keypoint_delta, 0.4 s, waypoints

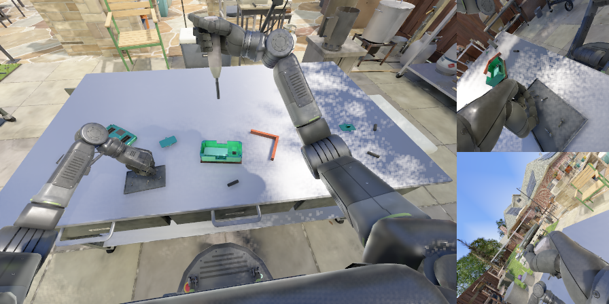R -93 150 465, -87 -10 -49, -49 -6 87, 0, tips 36 65 102, 19 35 74, 5 32 74, -9 28 71, -20 28 68. L -307 579 317, -1 100 0, -100 -1 9, 0, tips 18 -39 106, 19 -52 108, 6 -44 68, -10 -41 60, -21 -41 55. Base. Head -7 50. Camera 590, 1 80 60, 100 -1 0

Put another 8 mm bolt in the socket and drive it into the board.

R500498500500503499500503499t497510494i501507478m499512480r499512479l498513480 L500486499501500499501500499t500498499i500501499m500500503r500501503l500501502 B500500500
